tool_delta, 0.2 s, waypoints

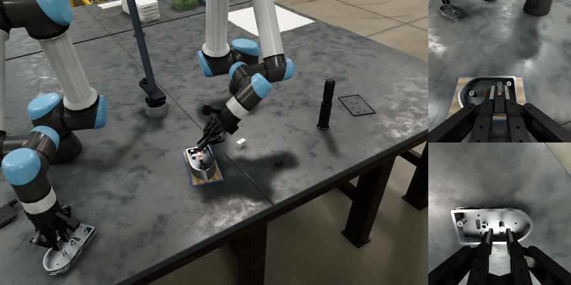R -463 799 611, 0 100 0, -35 0 -94, 23. L -76 779 995, -72 67 -19, -25 0 97, 14. Camera 865, -3 62 78, 100 5 0

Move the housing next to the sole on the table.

R500501502500500500500 L500500500
